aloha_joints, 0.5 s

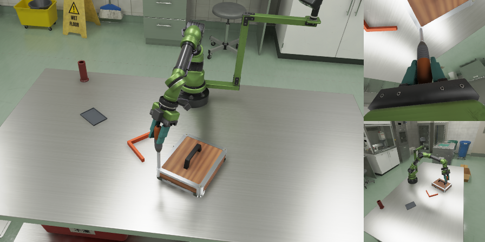R joints -3 32 -10 72 -28 67 20, 561 -90 221, 31 -26 -91, 64 77 0, 33. Camera 1494 81 1092, -76 -7 -64, -11 99 3
[-0.047, 0.558, -0.179, 1.253, -0.489, 1.169, 0.354, 0.35]

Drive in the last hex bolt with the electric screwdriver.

[-0.043, 0.564, -0.175, 1.264, -0.479, 1.153, 0.359, 0.25]
